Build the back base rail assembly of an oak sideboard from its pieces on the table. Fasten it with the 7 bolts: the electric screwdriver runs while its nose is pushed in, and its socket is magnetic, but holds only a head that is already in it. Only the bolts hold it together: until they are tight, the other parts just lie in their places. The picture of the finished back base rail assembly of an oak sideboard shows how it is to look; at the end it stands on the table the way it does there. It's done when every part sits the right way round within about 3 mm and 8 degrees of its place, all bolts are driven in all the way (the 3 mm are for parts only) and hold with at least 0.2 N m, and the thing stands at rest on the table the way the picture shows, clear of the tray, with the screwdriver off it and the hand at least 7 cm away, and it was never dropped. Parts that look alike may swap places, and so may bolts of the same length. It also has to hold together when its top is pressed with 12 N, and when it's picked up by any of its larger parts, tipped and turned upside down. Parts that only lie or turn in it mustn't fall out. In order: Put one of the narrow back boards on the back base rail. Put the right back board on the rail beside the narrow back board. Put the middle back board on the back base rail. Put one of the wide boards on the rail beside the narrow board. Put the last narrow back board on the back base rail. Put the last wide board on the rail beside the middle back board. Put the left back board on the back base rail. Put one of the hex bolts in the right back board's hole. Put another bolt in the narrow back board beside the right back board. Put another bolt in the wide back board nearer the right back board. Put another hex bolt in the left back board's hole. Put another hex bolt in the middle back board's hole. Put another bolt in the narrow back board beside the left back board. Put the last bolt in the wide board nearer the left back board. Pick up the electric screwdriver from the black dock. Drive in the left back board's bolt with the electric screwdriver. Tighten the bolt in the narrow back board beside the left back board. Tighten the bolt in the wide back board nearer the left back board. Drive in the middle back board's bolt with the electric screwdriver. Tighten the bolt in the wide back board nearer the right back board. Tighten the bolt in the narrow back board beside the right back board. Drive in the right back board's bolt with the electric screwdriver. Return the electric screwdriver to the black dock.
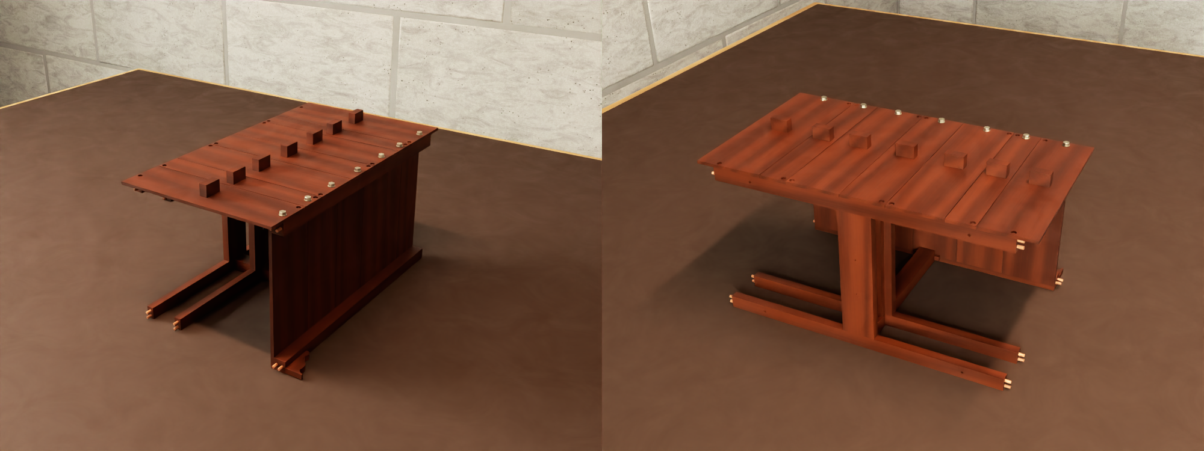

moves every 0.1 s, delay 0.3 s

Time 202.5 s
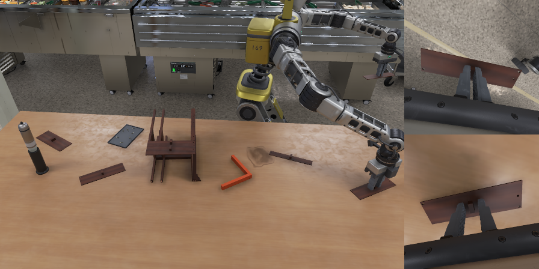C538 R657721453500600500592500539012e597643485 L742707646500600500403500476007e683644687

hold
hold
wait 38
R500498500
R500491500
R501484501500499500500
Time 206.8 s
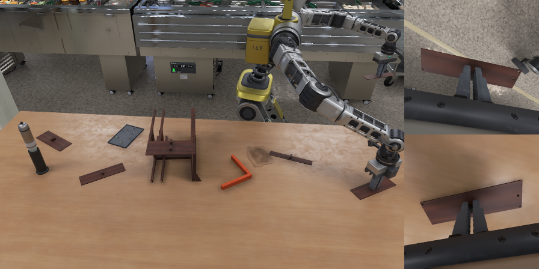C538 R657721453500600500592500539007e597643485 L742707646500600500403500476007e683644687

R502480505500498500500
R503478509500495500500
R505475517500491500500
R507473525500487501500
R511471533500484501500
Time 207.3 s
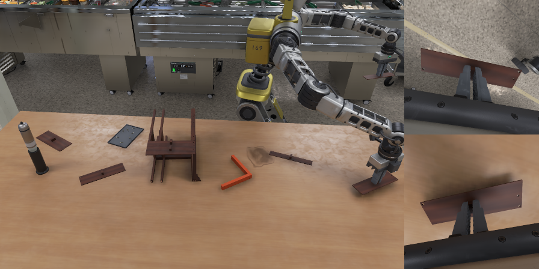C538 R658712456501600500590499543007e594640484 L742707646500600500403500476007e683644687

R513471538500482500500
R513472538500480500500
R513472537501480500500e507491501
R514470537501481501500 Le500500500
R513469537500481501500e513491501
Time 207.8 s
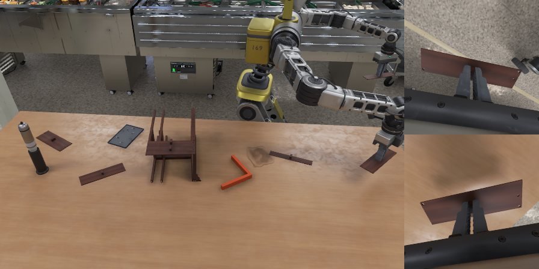C538 R664697473500600499573500569007e592636484 L742707646500600500403500476007e683644687

R513469537500480500500
R513468537501480500500
R513471537501480501500
R513471535500481500500
R511475530500484500500e517489505
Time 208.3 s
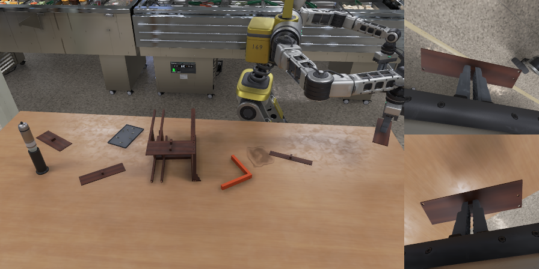C538 R671680494500600500543500590007e600631485 L742707646500600500403500476007e683643687

R508481524500488500500 Le500502501
R505487517501491500500e510494504
R503492509501495500500
R501495504500498500500
hold
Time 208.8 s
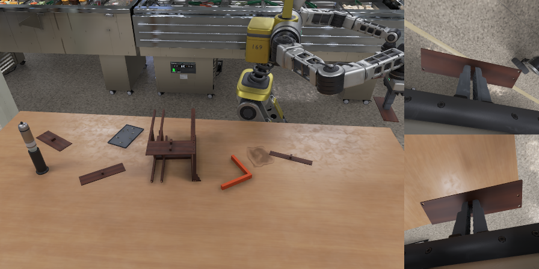C538 R676668508499600500516500599007e608628488 L742708646500600500403500476007e683644687

hold
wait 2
B498500499
R499500498 L500500497 B493500494
R495500496500501500500 L501499493500501500500 B486500487
R490500493500503500500 L501499487500503500500 B478500480
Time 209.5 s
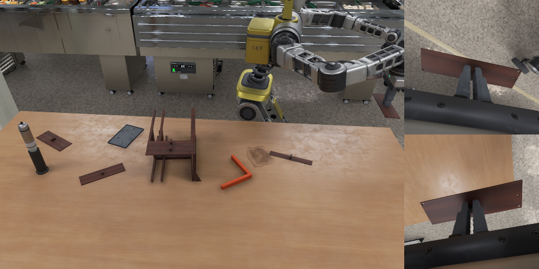C538 R676667509499600500514500599007e609626488 L742707646500600500403500476007e683644687

R488499491500503500500 L502499484500503499500 B470501474
R488499491500503499500 L501499484500503499500 B462501467
R487499492500503499500 L501499484500503500500 B456502461
R487500492500503500500 L500499483500503500500 B450502456
R488500493500502501500 L500499485 B445502451
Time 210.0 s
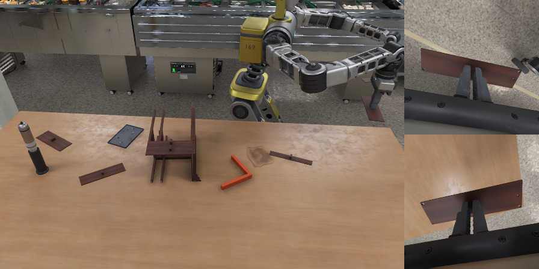C538 R654667504499600500525500597007e580627489 L733707632500600500401500487007e677644677

R489499494500502500500 L499500487500502499500 B440503447
R490499495500502500500 L498499488 B436504444
R492500497500502500500 L498500491500502500500 B433504441
R493500498 L498500492500502500500 B431504439
R494500498500501500500 L498500493 B430504438
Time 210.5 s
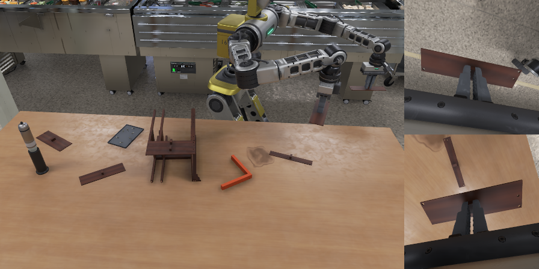C538 R598667500500600500547500589007e521628504 L705707607501600500400501510007e657644662

R496499499 L499500496 B430504438
L499500498 B431504438
L500500500 B432504440
R502500501 L501500502 B435503442
R504500501 L503500504 B438503445
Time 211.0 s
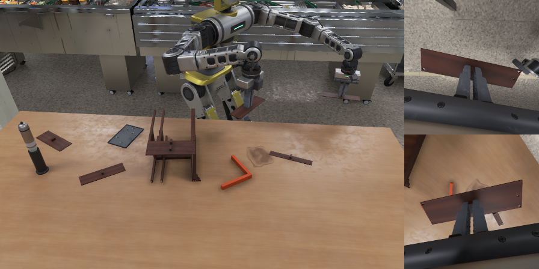C538 R532667515500600500567500574007e459628538 L663707591501600500406501534007e629644656

R507500500500499501500 L504501506 B442503448
R509500500 L506501508500499501500 B447503453
R510500500500498500500 L507500509500498501500 B453502458
R511501499500497500500 L508500509500497500500 B459501464
R512500498500497500500 L508501510500497500500 B466501470
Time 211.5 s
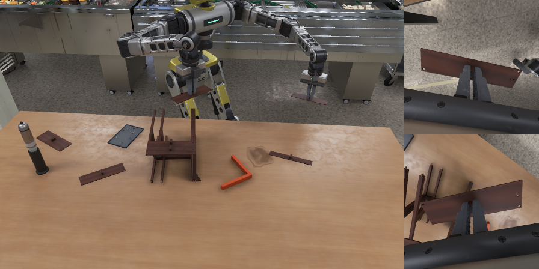C538 R482667541499600500581500559007e417628576 L626707589501600500415501553007e607644660

R513500498500498500500 L510501511500497500500 B474500476
R515500498500498500500 L511501512500497500500 B481500483
R515501497500497500500 L511500513500497500500 B489500490
R516500498500497500500 L511500514500497501500
R515500498500497500500 L511501512500497501500e508496512
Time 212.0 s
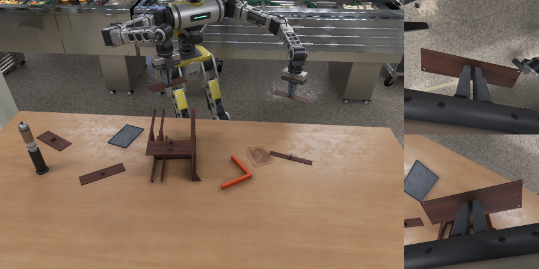C538 R462667559500600500585500552007e402628596 L609707596501600500419501559007e600645669

R511501498 L508501509
R505500499500499500500 L504499505
R502500500 L501500503
hold
L500500500
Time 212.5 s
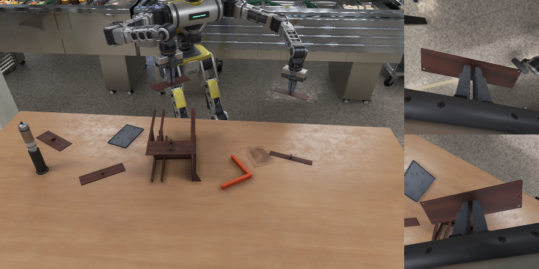C538 R467667560499600500583500556007e406627595 L613707603500600500417500556007e603644674

hold
hold
hold
L500500500
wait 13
B502500498
R497500500 L498500497 B509500492
R492500501500502500500 L494500492500502500500 B519500483
R486501501500503500500 L490501486500503500500 B530499473
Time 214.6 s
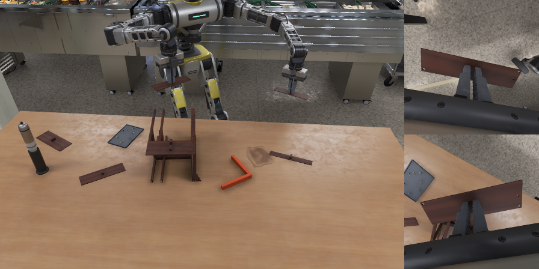C538 R467667560500600500583500556007e406627595 L612707603500600500417500556007e603644674

R483501502501504500500 L487501483501504500500 B540499465
R482501503501504500500 L486500483500504500500 B548498457
R485501504500503500500 L487500485500504500500 B555498451
R486500505500503500500 L488500488500503499500 B560497446
R489500504501503500500 L490500491500502499500 B564496442
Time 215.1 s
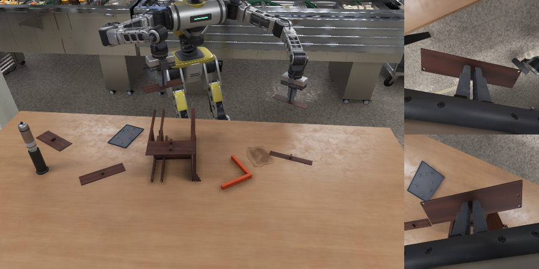C538 R455667550500600500590500543007e397628592 L604707573500600500426500567007e602644639

R491500504501502500500 L492500493500502500500 B566496440
R494501503500501500500 L494500495 B566496440
R498500502 L497500498 B564497442
R500500500 L500500500 B561497444
R502500498 L504500502 B557497448
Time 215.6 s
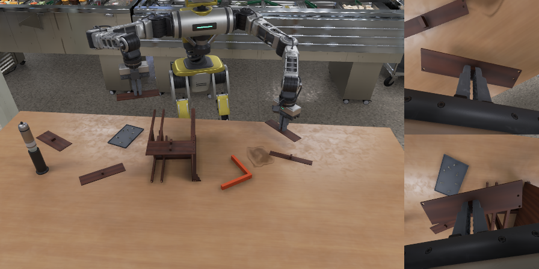C538 R430667531500600501598500518007e385628585 L581707513500600500446500584007e593644578

R504500496500499500500 L506500504499499500500 B551497454
R507500494500498500500 L509499505499498500500 B543498461
R510499493500497500500 L514499506500497500500 B534499469
R512499491499497501500 L517499507500496500500 B524500478
R513499489499496501500 L519500508500496501500 B514500488
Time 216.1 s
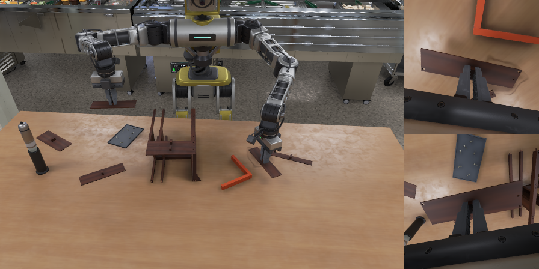C538 R411667515500600501600500499007e378628576 L555707469500600499463500593007e582644533

R514499488500496500500 L520499508500496501500
R513499489500496500500 L519499507500497500500
R510500492 L514500506500498500500e512496505
R505500496 L507501503
L503500501500499500500
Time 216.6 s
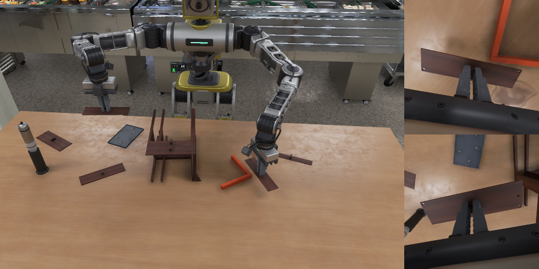C538 R411667505500600501600500501007e379628566 L556707461499600499462500592007e588645527

R500500500500499499500
hold
R500500500500500500500
hold
hold
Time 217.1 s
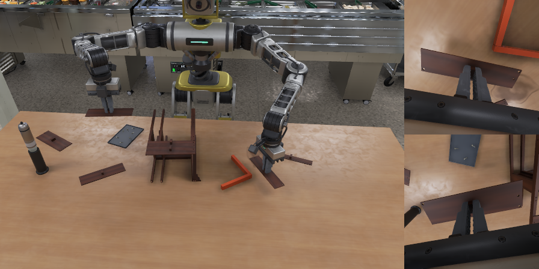C538 R413667503500600500600500503007e380627565 L559707462499600499460500592007e590644528

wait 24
R502500499
R506500498
R514501495
R523502492
R531503490
R538503488
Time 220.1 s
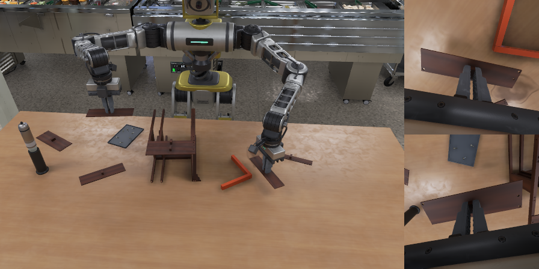C538 R415667503500600500600500503007e381627563 L559707462499600499460500592007e590644528

R542503486
R544503486
R545503486e527497474
R545503485
R543502485
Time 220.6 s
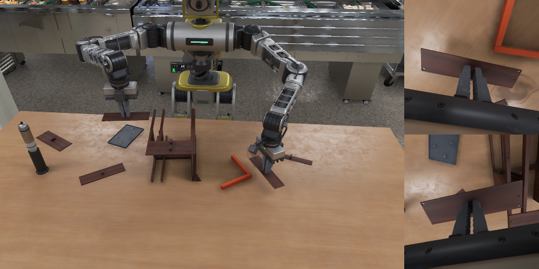C538 R434669496500600501600500503007e392628550 L559707462500600499460500592007e590644528

R543502486
R542503487
R539504488
R533507490e527499487
R525511492
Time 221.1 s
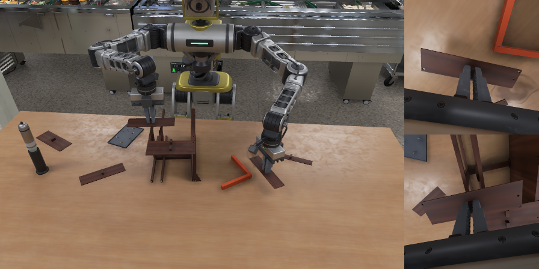C538 R458670489500600501600500503007e410627537 L559707462499600499460500592007e590644528

R515513495
R507513498
R502511499500501500500
R500509500
R500505500
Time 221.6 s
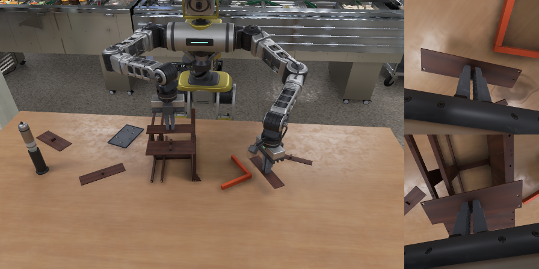C538 R472675485500600501600500503007e420629533 L559707462499600499460500592007e590644528

hold
R500500500
hold
hold
hold
hold
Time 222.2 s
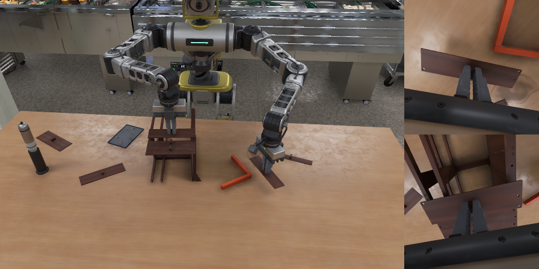C538 R472679485499600501600500502007e420630533 L559707462499600499460500592007e590644528

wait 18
R500502500
R499504500499500499500
R499505500
R500505500499500500500
R501505500
R500505500
R500505501
R500505501
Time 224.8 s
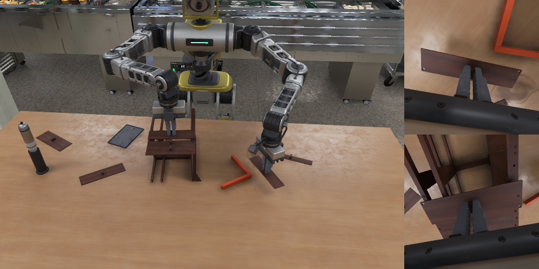C538 R472681484500600499600500502007e419631533 L559707462499600499460500592007e590644528

hold
hold
R500502500
hold
hold
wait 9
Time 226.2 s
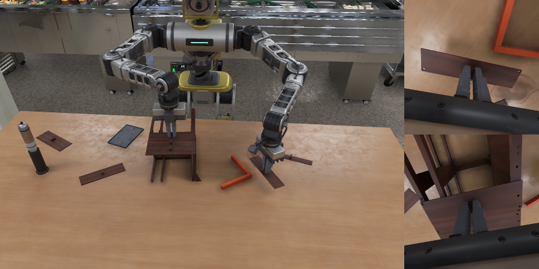C538 R472682485500600499600500502007e419632533 L559707462499600499460500592007e590644528

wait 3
R500501500
R500500500
R499499500
hold
R500500500
R500502500
hold
hold
R500501500
hold
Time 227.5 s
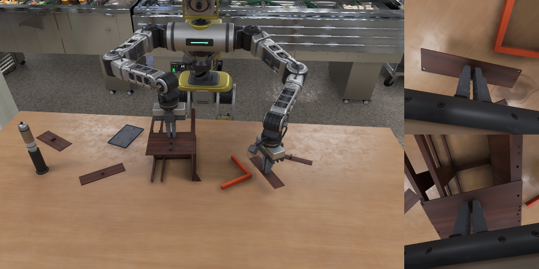C538 R472683485500600499600500502007e419632533 L559707462499600499460500592007e590644528

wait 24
R500501500500500500514
L498496501500502500500
R500500500 L494491503500506500500
R500492500 L489481505500511500500
R499484500 L484473506500515500500
R496483500500503500500 L480465509500519500500
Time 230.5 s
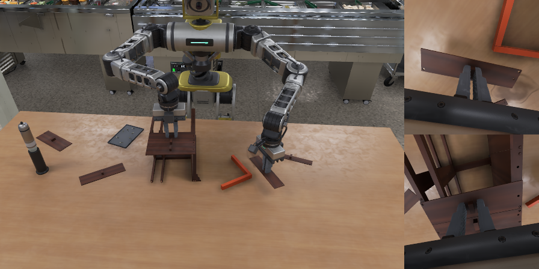C538 R472683485500600499600500502021e419633533 L559707463499600499461500592007e590644528

R492486499500507500503 L476460510500523500500
R484489498500514500500 L475458510500525499500e494479495
R477492497500521500500e486494506 L474459510501525499500
R470496496500527499500 L472463511501525500500e488483494
R465500496500531499500 L469469511500525500500
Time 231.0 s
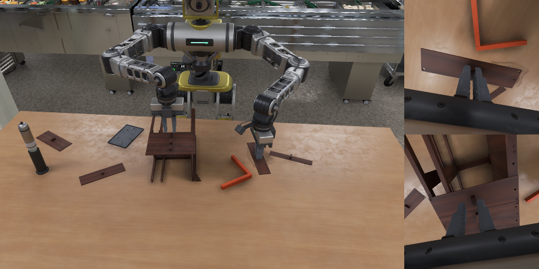C538 R470676484500600499600500494024e416630534 L548688467499600499497501600007e589635526

R462502496501534500500e480500511 L466480513500525500500
R462500495500534500500 L462486514500524500500
R463502496500534500500 L459494516500524500500
R464505496501534500500 L456498517500525500500
R466508496501534500500 L455500518501525500500
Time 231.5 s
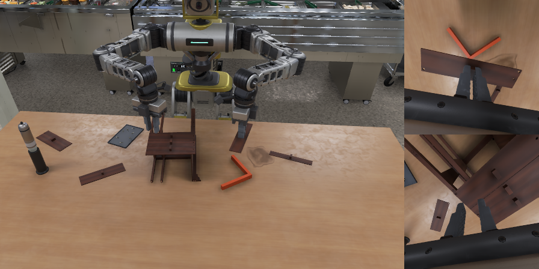C538 R452674482500600499581499442024e406628539 L531672473500600499543501590007e581628523

R468512496500534500500 L454501519500524500500
R471519497500534501500e489505508 L454502519500524500500
R473525497500534500500 L454501519500525500500e468496496
R474526497500534500500 L454500519500525500500
R474527498500535500500 L453500519500524500500
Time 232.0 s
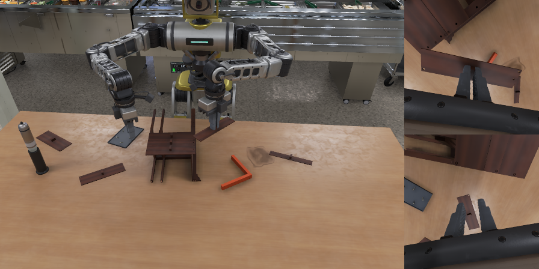C538 R433679480500600500529500404024e399631544 L506671483500600499579500561007e566629519

R474527497500534500500 L455502519500523500500
R473526497500534500500 L459503517500522501500
R473526497500534500500 L467506513500518501500
R475526496500534500500 L477509509500513500500
R476526496500533500500 L487512505500507500500
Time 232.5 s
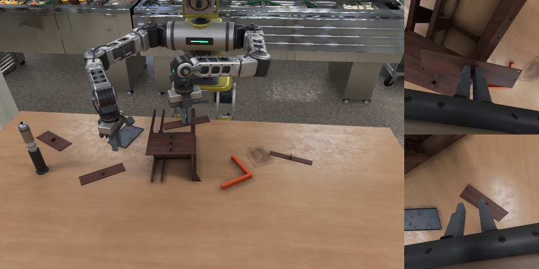C538 R419694478500600500465500406024e396638547 L481672493501600500598499519007e546628519

R478525497500530501500 L495514502500503500500
R482522498500524501500 L499511500
R486519499500517500500 L499507500
R492514500500509500500 L500503500
R497509500500504500500
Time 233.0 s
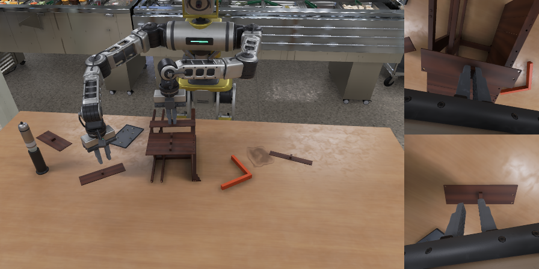C538 R405708476500600501418500443024e397644547 L472678496501600500600499502007e540631520

R499506500
R499504500 L500500500
hold
hold
hold
